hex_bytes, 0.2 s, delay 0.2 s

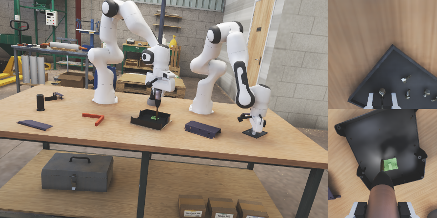R 5 346 1400, 0 100 0, -79 0 62, 37. L 593 505 1338, -1 100 0, 17 0 99, 2. Camera 527, 3 30 95, 99 -10 0

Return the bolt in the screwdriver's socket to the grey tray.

800801800800800800A927FE802813800800800FFF
